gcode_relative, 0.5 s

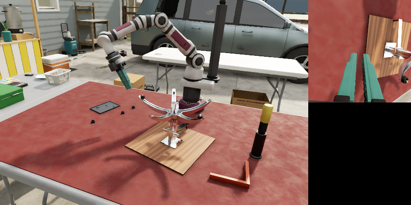R 313 -253 195, -4 48 -88, 25 86 46, 10. Camera 1217 218 557, -86 -32 -40, -36 93 3

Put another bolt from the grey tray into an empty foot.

G91 G1 X-29.7 Y-56.4 Z-28.3 A-8.8 B-7.3 C18.3 S10.3
